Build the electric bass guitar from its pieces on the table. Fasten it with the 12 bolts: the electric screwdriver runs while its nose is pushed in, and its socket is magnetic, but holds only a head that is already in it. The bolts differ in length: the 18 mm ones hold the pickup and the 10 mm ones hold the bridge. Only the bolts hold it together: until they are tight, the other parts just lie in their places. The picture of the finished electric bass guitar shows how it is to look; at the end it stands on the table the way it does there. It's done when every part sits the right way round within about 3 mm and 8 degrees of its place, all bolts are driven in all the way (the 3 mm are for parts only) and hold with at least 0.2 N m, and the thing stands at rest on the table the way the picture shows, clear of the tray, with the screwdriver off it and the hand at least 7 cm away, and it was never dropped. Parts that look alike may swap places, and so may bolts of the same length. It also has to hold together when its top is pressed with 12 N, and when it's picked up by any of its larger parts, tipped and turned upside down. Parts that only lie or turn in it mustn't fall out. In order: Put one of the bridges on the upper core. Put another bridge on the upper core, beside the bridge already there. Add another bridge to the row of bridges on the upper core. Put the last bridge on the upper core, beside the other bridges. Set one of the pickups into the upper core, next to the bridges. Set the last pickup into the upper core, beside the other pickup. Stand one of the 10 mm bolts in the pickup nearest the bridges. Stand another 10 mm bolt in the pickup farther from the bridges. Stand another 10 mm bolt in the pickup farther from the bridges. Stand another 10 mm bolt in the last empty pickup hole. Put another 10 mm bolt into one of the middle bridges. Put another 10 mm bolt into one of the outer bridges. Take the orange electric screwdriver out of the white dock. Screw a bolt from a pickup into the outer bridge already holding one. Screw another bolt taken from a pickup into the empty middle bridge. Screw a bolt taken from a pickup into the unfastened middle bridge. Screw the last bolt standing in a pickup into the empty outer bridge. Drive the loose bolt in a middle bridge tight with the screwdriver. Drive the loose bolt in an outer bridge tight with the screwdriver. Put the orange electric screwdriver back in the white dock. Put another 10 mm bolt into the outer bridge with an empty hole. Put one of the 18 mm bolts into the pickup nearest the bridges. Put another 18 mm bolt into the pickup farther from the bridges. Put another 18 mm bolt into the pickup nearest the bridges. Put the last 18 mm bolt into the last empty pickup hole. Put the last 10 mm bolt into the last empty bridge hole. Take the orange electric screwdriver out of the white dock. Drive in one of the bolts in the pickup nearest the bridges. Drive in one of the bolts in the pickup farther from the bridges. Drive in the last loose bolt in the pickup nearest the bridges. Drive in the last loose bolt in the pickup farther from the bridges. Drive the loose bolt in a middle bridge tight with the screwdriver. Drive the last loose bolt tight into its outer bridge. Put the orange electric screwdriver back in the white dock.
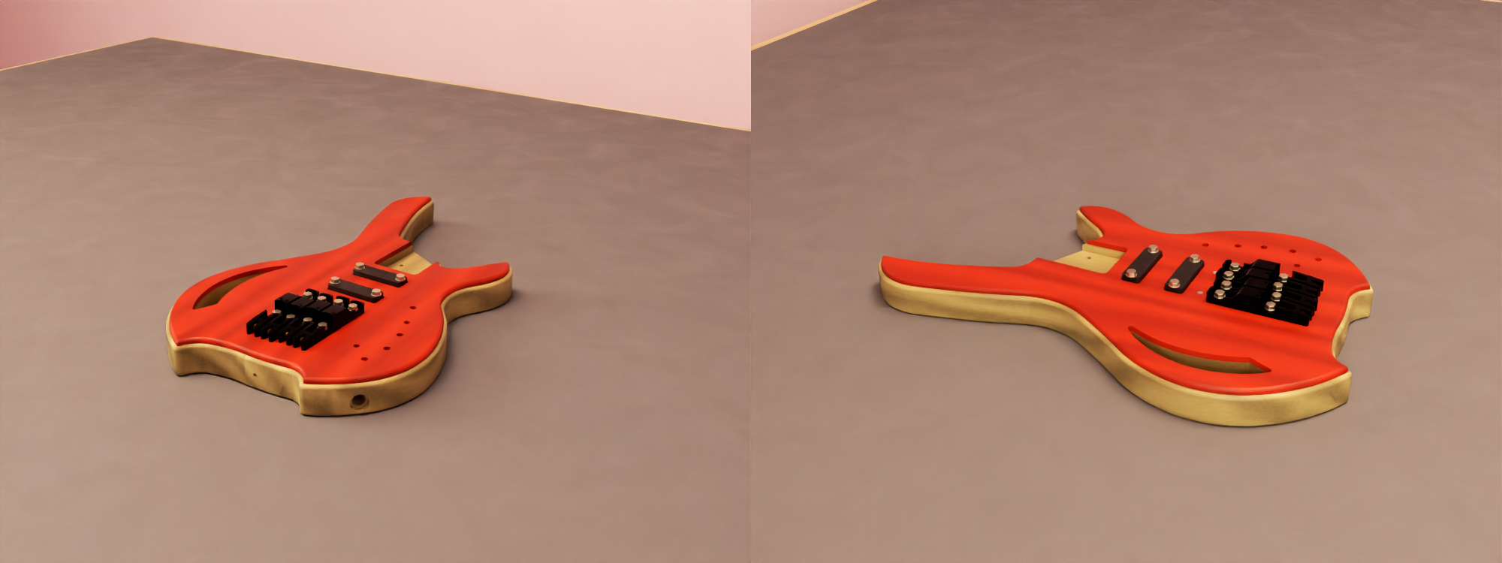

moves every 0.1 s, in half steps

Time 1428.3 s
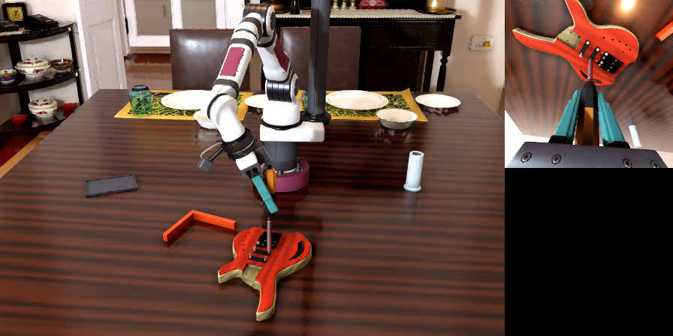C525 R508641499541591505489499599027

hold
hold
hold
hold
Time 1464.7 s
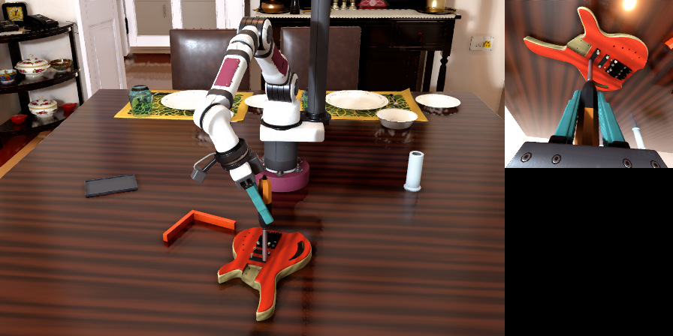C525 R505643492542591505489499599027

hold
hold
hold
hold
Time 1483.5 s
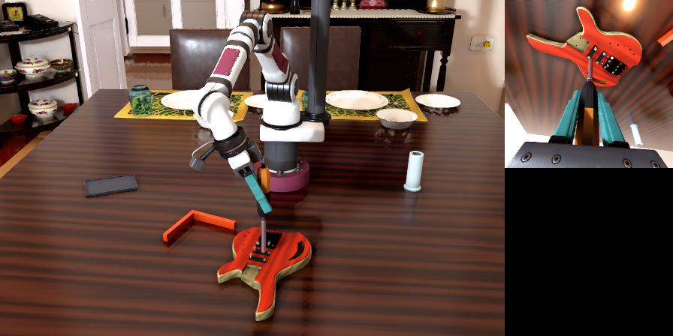C525 R504637495542591505489500599027

R480496531
R482500527
R485504522
R488506518
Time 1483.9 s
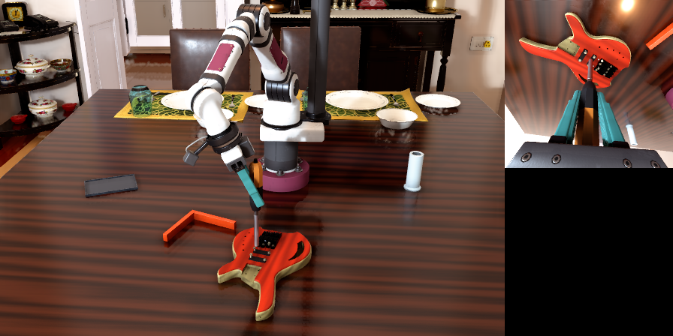C525 R500638500542591505489500599027

R493506511
R499506504
R500508500
R500508500
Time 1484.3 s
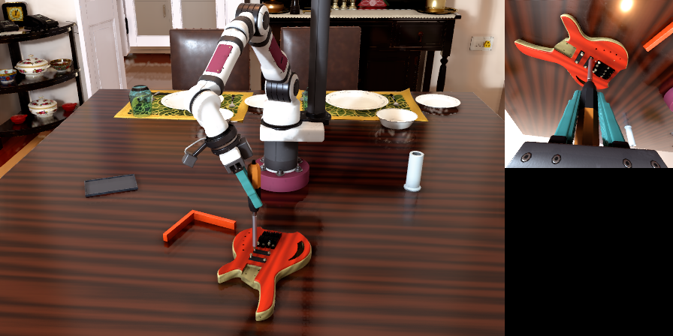C525 R499639502542591505489499599027

R500506500
R500506500
R502508500
R502512500
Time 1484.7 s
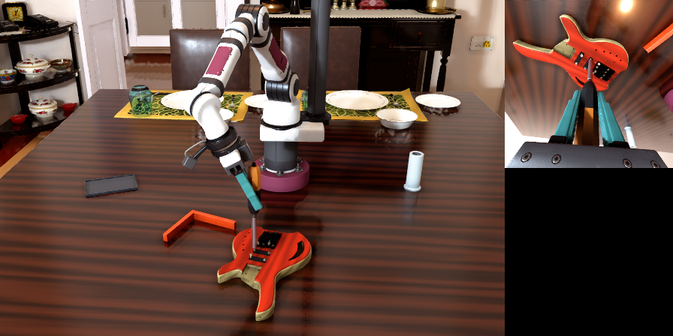C525 R499641502541591505489499599027

R502510502
hold
hold
hold
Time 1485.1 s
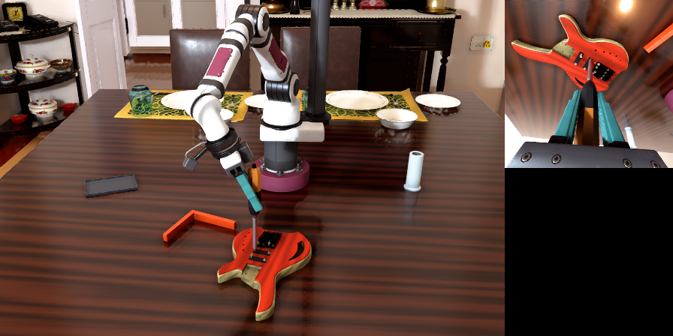C525 R499641502541591506489499599027

hold
hold
R500502500
R500496500
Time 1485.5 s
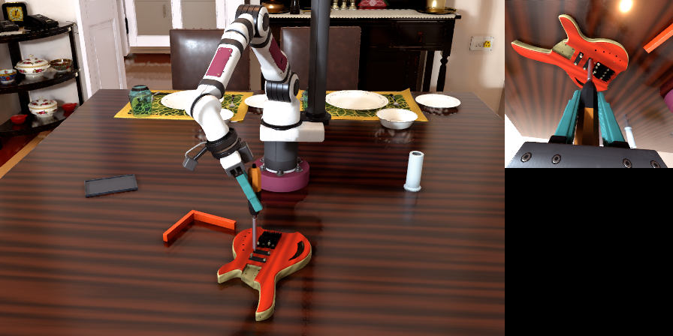C525 R499641502541591506489499599027

hold
R502498500
hold
hold
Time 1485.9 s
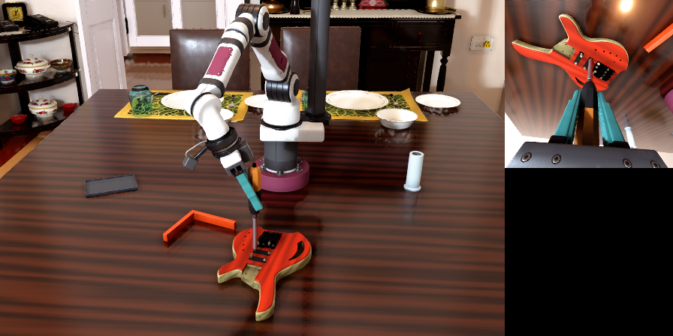C525 R500641502541591505489499599027

hold
hold
hold
hold
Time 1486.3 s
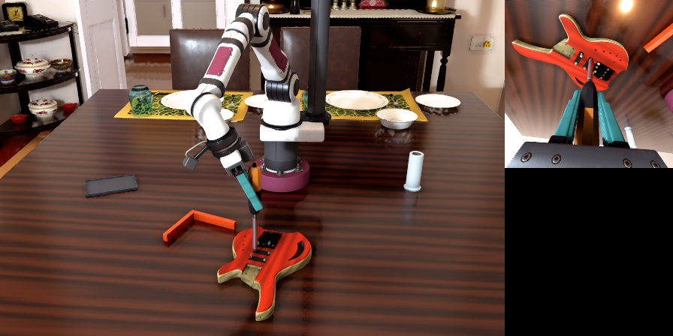C525 R500641502541591505489499599027

hold
hold
hold
hold
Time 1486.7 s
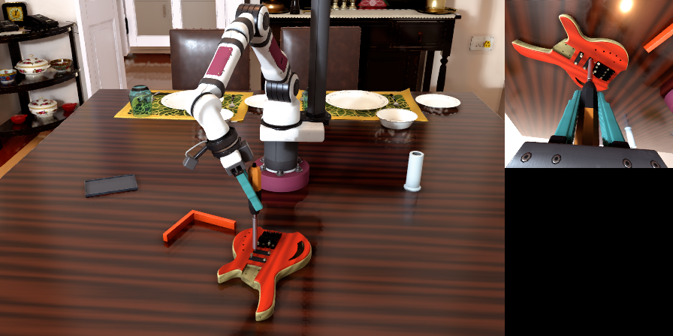C525 R500641502541591505489499599027

hold
hold
hold
hold
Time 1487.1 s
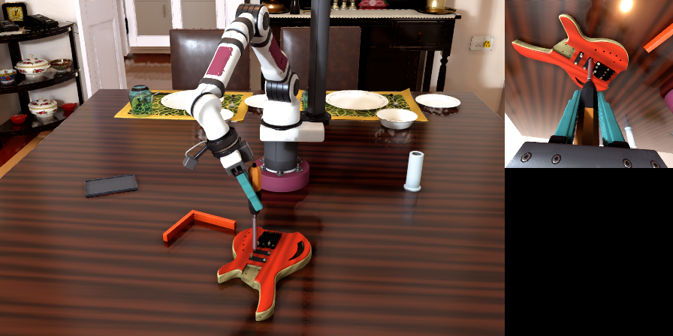C525 R500641502541591505489499599027

hold
hold
hold
hold
hold
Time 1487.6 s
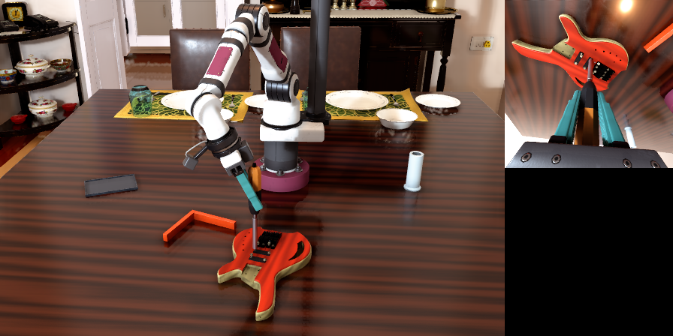C525 R500641502541591505489499599027

hold
hold
hold
hold
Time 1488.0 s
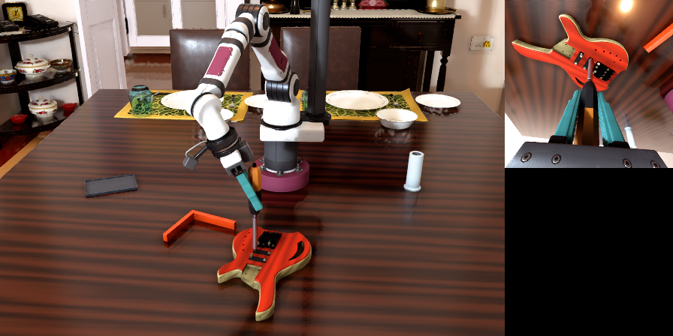C525 R500641502541591505489499599027

hold
hold
hold
hold
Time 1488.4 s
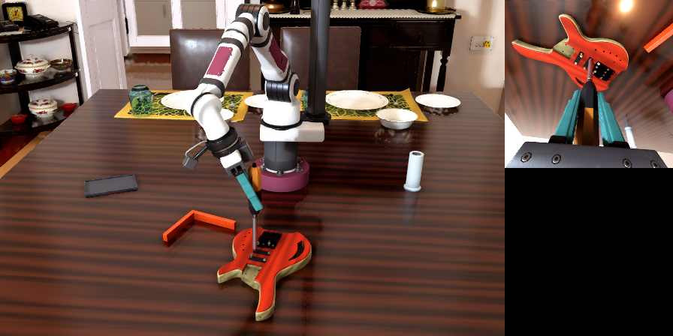C525 R500641502541591505489499599027

hold
hold
hold
hold
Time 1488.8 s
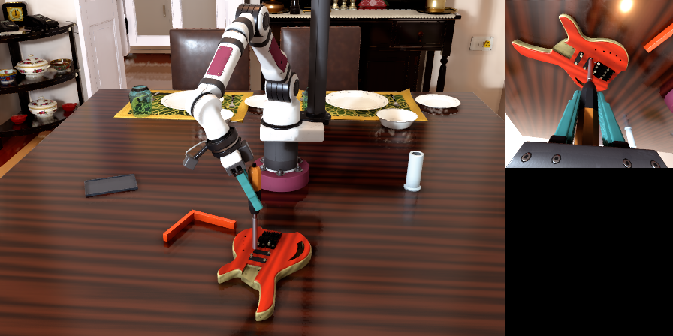C525 R500641502541591505489499599027

hold
hold
hold
hold
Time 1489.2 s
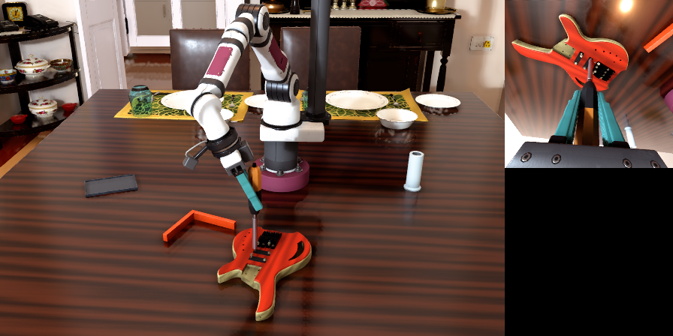C525 R500641502541591505489499599027

hold
hold
hold
hold
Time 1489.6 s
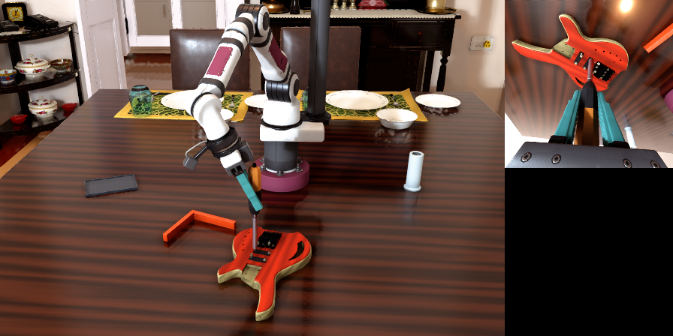C525 R500641502541591505489499599027

hold
hold
R500500500
R500502500
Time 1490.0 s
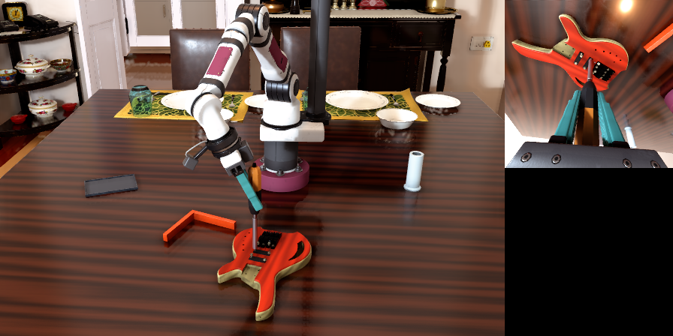C525 R500641502541591505489499599027

R500506500
R500510500
R500512500
hold
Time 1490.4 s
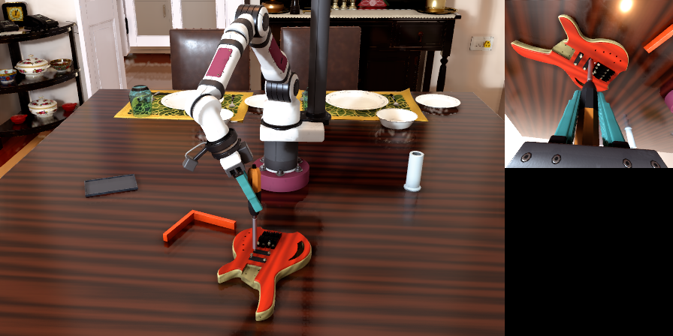C525 R499642502541591505489499599027

hold
hold
R502508500
hold
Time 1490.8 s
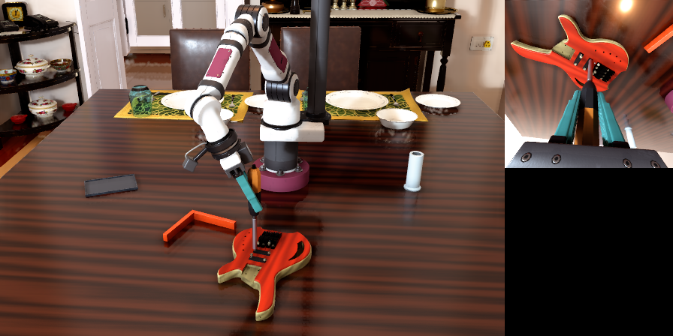C525 R499642502541591505489499599027

hold
R500508500
hold
hold
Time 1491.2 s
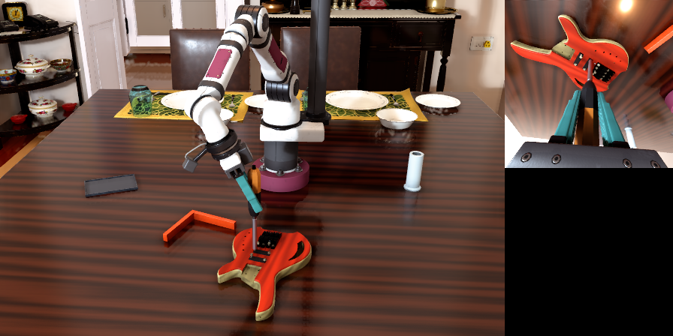C525 R499642502541591505489499599027

hold
R502508500
hold
hold
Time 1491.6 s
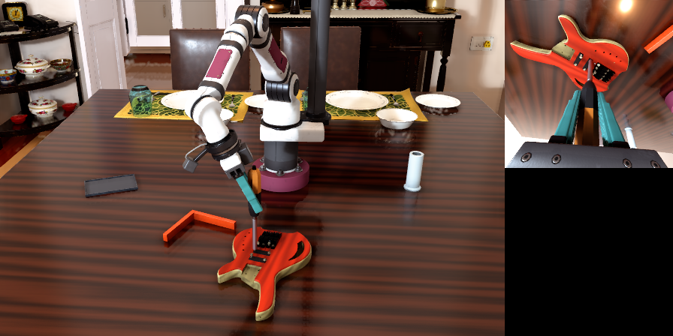C525 R499642502541591506489499599027

hold
hold
hold
hold
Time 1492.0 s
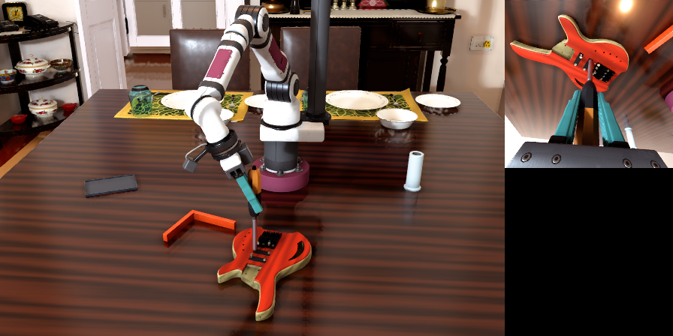C525 R499642502541591506489499599027

hold
R500508500
hold
hold
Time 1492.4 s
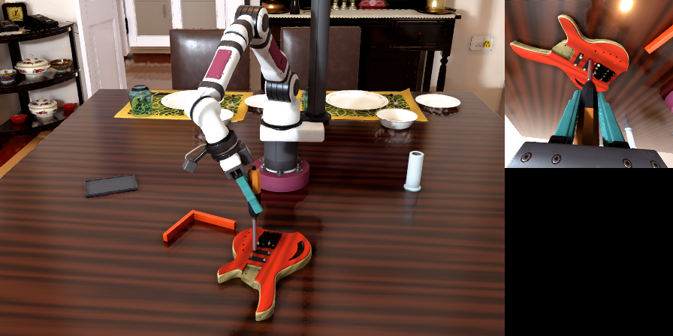C525 R499642502541591506489499599027

R502508500
hold
hold
hold
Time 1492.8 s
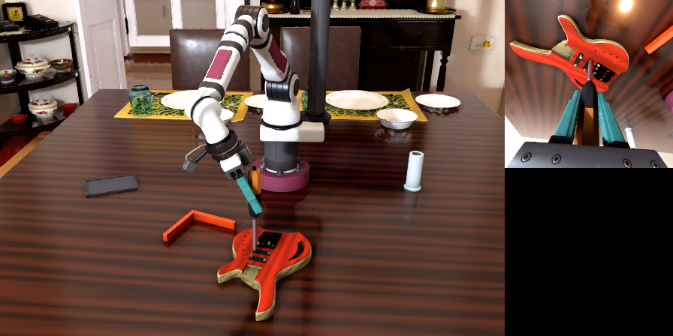C525 R499643502541591506489499599027

R500508500
hold
hold
hold
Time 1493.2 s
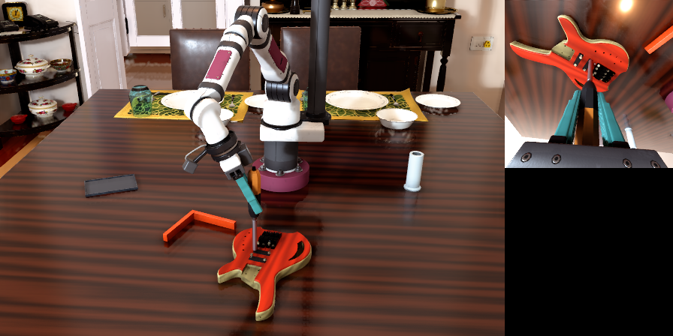C525 R499643502541591506489499599027

hold
R502508500
hold
hold
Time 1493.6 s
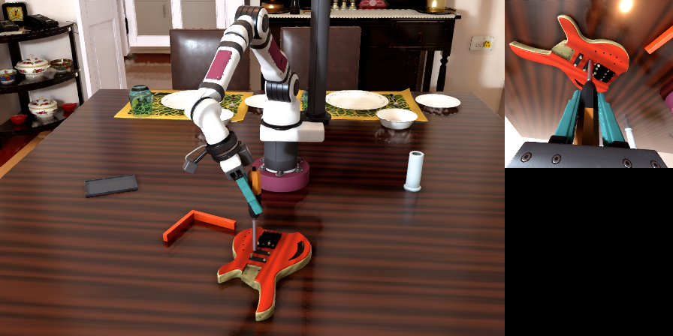C525 R499643502541591506489499599027

hold
hold
hold
hold
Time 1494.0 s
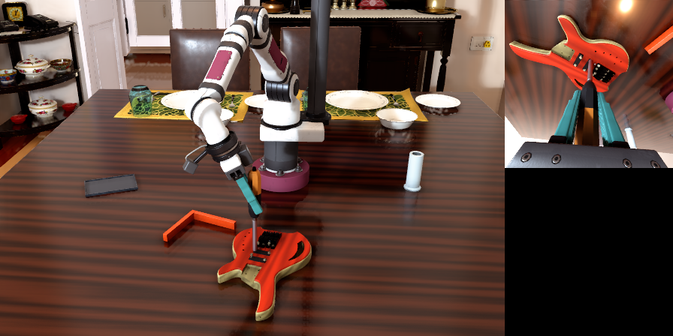C525 R499643502541591506489499599027

hold
R500508502
hold
R500508500
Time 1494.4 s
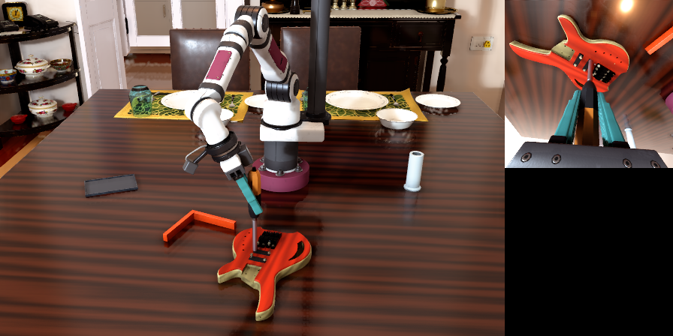C525 R499643502541591505489499599027

hold
hold
hold
hold
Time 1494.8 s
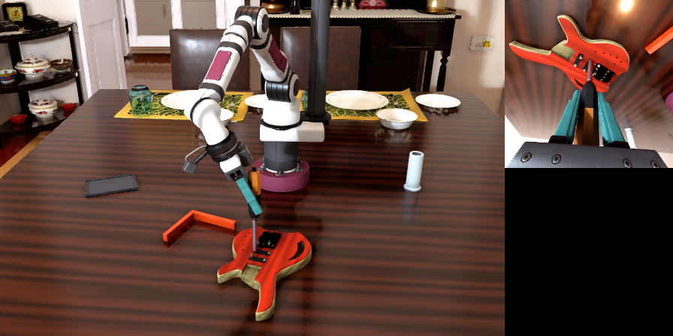C525 R499643502541591505489499599027

R502510500
hold
hold
hold
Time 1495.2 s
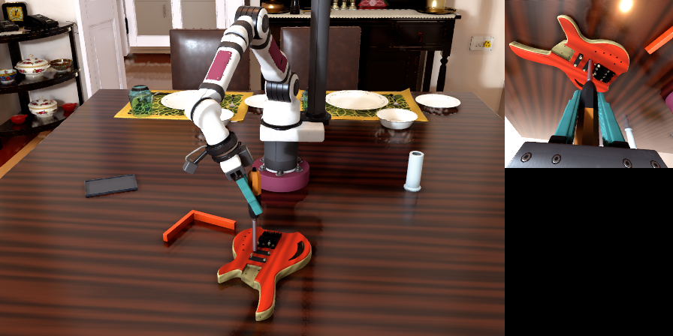C525 R499643502541591506489499599027

hold
R500512502
hold
hold
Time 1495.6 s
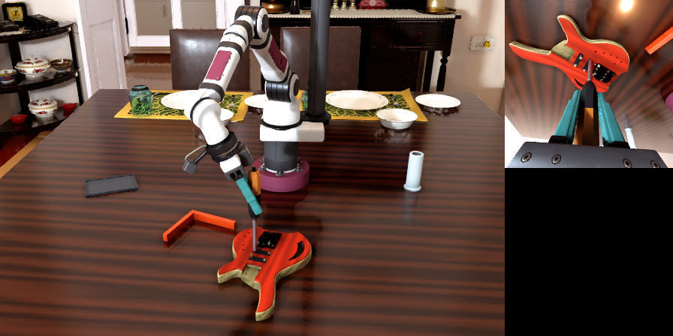C525 R499643502542591505489499599027

hold
hold
hold
hold
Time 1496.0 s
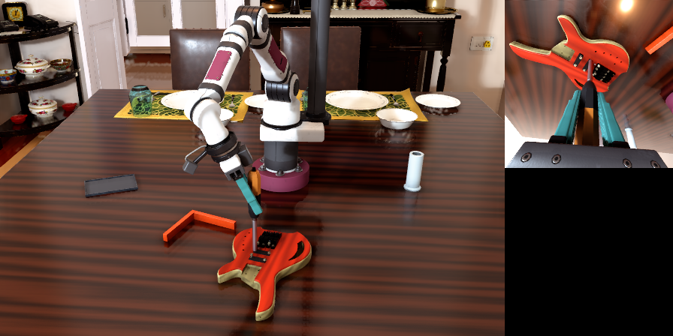C525 R499643502542591505489499599027

hold
hold
hold
hold
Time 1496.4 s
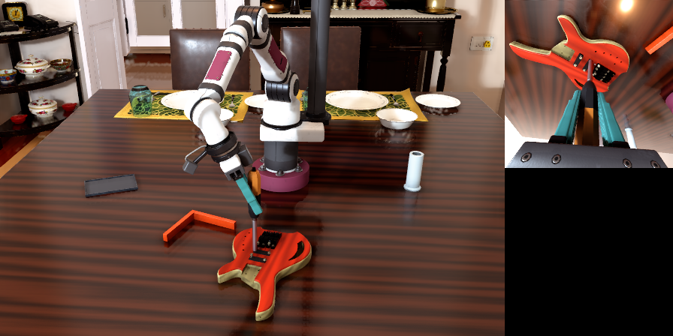C525 R499643502542591505489499599027

hold
hold
hold
hold
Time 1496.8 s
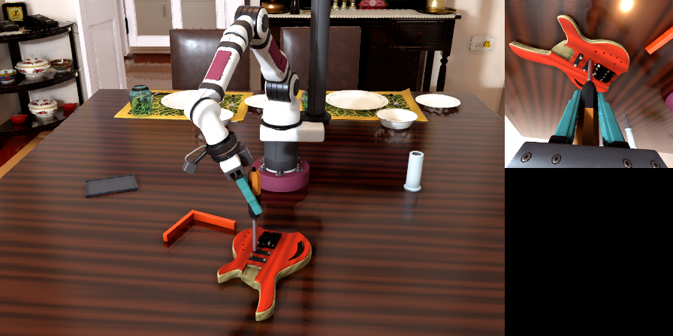C525 R499643502542591505489499599027

hold
hold
hold
hold
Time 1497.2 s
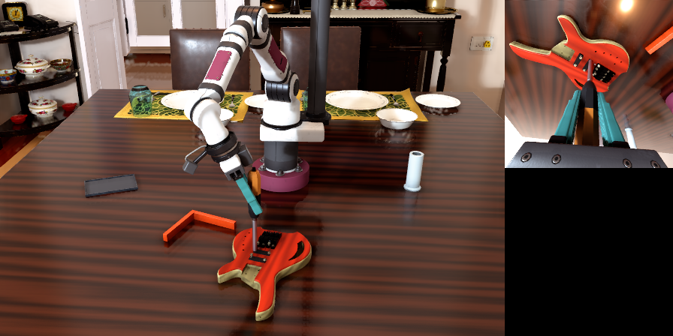C525 R499643502542591505489499599027

hold
hold
hold
hold
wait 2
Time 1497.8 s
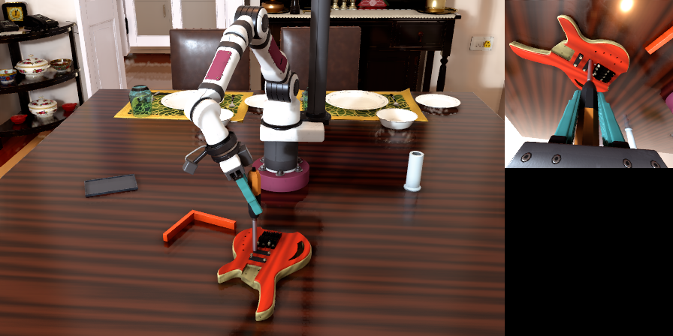C525 R499643502542591505489499599027

hold
hold
hold
hold
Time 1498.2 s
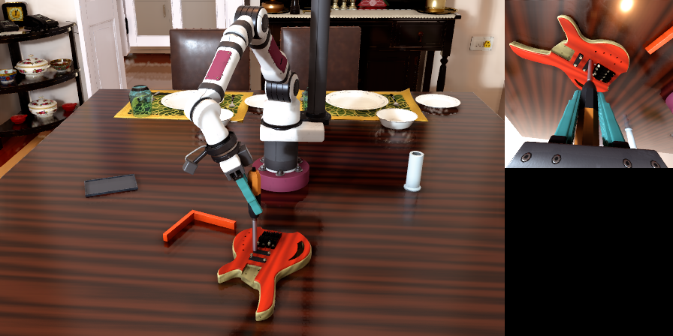C525 R499643502542591505489499599027

hold
hold
hold
hold
hold
